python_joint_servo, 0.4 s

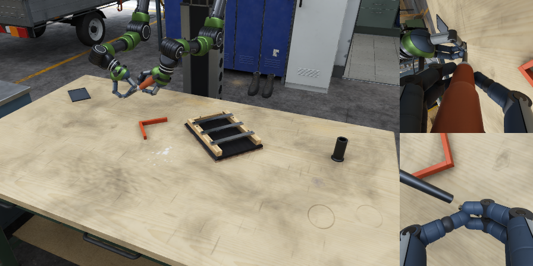R joints 1 20 72 57 -100 55, 613 -86 92, 27 40 -88, 53 -82 -21, 0, tips 0 -4 128, 12 4 130, -12 4 130. L joints -6 25 79 15 -92 -94, 629 23 173, -2 -82 -57, 28 54 -79, 19, tips 0 16 144, 12 -22 146, -12 -19 146. Torso joints 658. Base. Camera 1759 776 764, -78 -33 -53, -39 92 0
right.servo_j([0.023, 0.349, 1.257, 0.999, -1.738, 0.961])
right.gripper.move(0.000)
right.move_thumb(0.000, -0.004, 0.128)
right.move_index(0.012, 0.004, 0.130)
right.move_middle(-0.012, 0.004, 0.130)
left.servo_j([-0.100, 0.429, 1.380, 0.264, -1.601, -1.643])
left.gripper.move(0.019)
left.move_thumb(0.000, 0.016, 0.144)
left.move_index(0.012, -0.022, 0.146)
left.move_middle(-0.012, -0.019, 0.146)
torso.move(0.658)
base.move(0.000, 0.000, 0.000)

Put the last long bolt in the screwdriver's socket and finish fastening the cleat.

right.move_thumb(0.000, -0.003, 0.127)
right.move_index(0.012, 0.002, 0.129)
right.move_middle(-0.012, 0.001, 0.128)
left.servo_j([-0.104, 0.423, 1.382, 0.262, -1.596, -1.640])
left.gripper.move(0.004)
left.move_thumb(0.000, -0.003, 0.135)
left.move_index(0.012, -0.002, 0.139)
left.move_middle(-0.012, -0.003, 0.140)
